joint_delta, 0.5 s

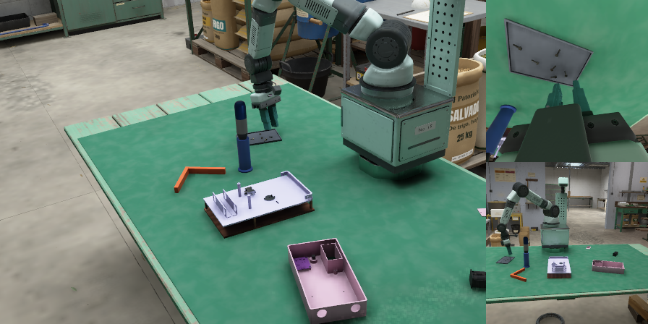R joints 49 55 -17 108 32 35 -13, 201 -388 54, -5 20 -98, -97 -24 0, 24. Camera 1069 1182 854, -38 -80 -46, -88 46 -8

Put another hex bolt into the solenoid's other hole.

R507523514498509477493485
